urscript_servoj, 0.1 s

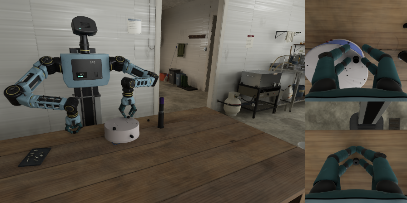R joints 48 43 -79 112 -100 94 157, 278 -132 788, -45 0 -90, -1 100 0, 0, tips 19 -6 130, 19 6 130, -19 14 131, -19 -15 131. L joints 49 54 -61 120 -106 100 150, 371 199 872, -12 0 -99, -1 100 0, 26, tips 19 21 131, 19 -21 131, -19 -21 131, -19 21 131. Torso joints 687. Base. Camera 1442 -149 1320, -85 42 -30, 44 90 2
servoj([0.8432, 0.7469, -1.3815, 1.9483, -1.7520, 1.6467, 2.7404]) # right
rq_move(255) # right
set_thumb([0.019, -0.006, 0.130]) # right
set_index([0.019, 0.006, 0.130]) # right
set_middle([-0.019, 0.014, 0.131]) # right
set_ring([-0.019, -0.015, 0.131]) # right
servoj([0.8613, 0.9471, -1.0633, 2.0993, -1.8541, 1.7478, 2.6173]) # left
rq_move(196) # left
set_thumb([0.019, 0.021, 0.131]) # left
set_index([0.019, -0.021, 0.131]) # left
set_middle([-0.019, -0.021, 0.131]) # left
set_ring([-0.019, 0.021, 0.131]) # left
set_torso([0.687])
set_base([0.000, 0.000, 0.0000])

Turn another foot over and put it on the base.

servoj([0.8553, 0.6656, -1.3671, 1.7626, -1.6004, 1.7414, 2.6560]) # right
set_thumb([0.019, -0.003, 0.129]) # right
set_index([0.019, -0.001, 0.127]) # right
set_middle([-0.019, 0.006, 0.128]) # right
set_ring([-0.019, -0.007, 0.128]) # right
set_thumb([0.019, 0.020, 0.131]) # left
set_middle([-0.019, -0.020, 0.131]) # left
set_base([0.000, 0.000, 0.0001])
